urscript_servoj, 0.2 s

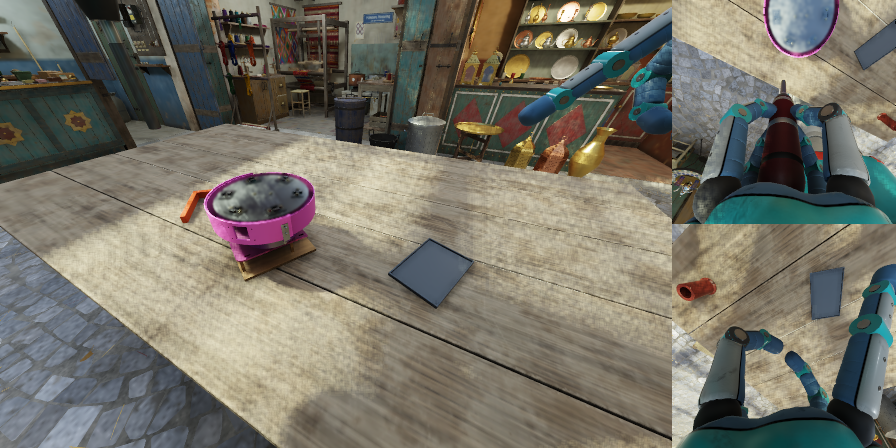R joints 67 59 -49 124 93 -103 83, 368 -214 278, 0 0 -100, 100 -9 0, 8, tips 0 -11 111, 96 0 109, 0 11 111, -95 0 110. L joints 94 66 -58 115 -67 103 36, 374 218 408, 0 0 -100, 80 -61 0, 23, tips 0 18 122, 19 0 122, 0 -18 122, -16 0 123. Torso joints 479. Base. Head 7 37. Camera 165 11 326, 79 10 -60, 13 -99 0
servoj([1.1774, 1.0218, -0.8614, 2.1701, 1.6154, -1.7960, 1.4510]) # right
rq_move(239) # right
set_thumb([0.000, -0.011, 0.111]) # right
set_index([0.096, 0.000, 0.109]) # right
set_middle([0.000, 0.011, 0.111]) # right
set_ring([-0.095, 0.000, 0.110]) # right
servoj([1.6361, 1.1570, -1.0166, 2.0095, -1.1627, 1.7953, 0.6344]) # left
rq_move(209) # left
set_thumb([0.000, 0.018, 0.122]) # left
set_index([0.019, 0.000, 0.122]) # left
set_middle([0.000, -0.018, 0.122]) # left
set_ring([-0.016, 0.000, 0.123]) # left
set_torso([0.479])
set_base([0.000, 0.000, 0.0000])
set_head([0.1257, 0.6401])

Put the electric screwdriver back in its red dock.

servoj([1.1781, 1.0261, -0.8575, 2.1834, 1.6199, -1.7966, 1.4609]) # right
rq_move(238) # right
set_thumb([0.000, -0.010, 0.111]) # right
set_index([0.096, 0.000, 0.108]) # right
set_middle([0.000, 0.011, 0.112]) # right
set_ring([-0.096, 0.000, 0.109]) # right
servoj([1.6414, 1.1620, -1.0117, 2.0201, -1.1551, 1.7964, 0.6435]) # left
rq_move(239) # left
set_thumb([0.001, -0.007, 0.106]) # left
set_index([-0.017, 0.004, 0.096]) # left
set_middle([0.006, 0.013, 0.101]) # left
set_ring([0.014, 0.005, 0.102]) # left
set_base([-0.022, 0.000, 0.0002])
set_head([0.1239, 0.6403])
